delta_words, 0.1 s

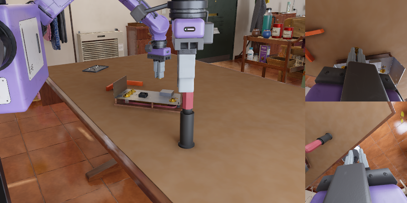R 61 154 507, 0 100 0, -2 0 -100, 19. L 24 314 1173, 0 100 0, 76 0 -65, 10. Base. Camera 1155, -1 35 94, 100 2 0

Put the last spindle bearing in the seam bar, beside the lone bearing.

R right 0 L right 26 up 1 near 62 ccw 8 close 10 B500500500
